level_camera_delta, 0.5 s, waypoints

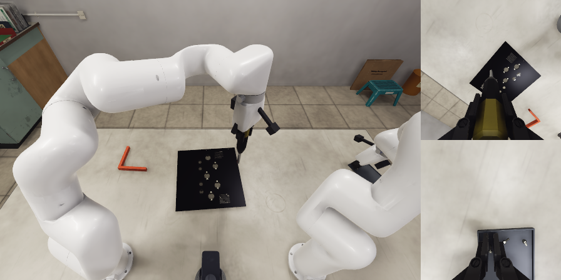R 682 775 534, -7 97 23, 95 0 31, 8. L 114 496 471, 1 100 0, -71 1 -71, 33. Camera 806, 0 75 66, 100 0 0

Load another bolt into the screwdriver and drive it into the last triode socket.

R500500500500500500492 L500499500500499500467
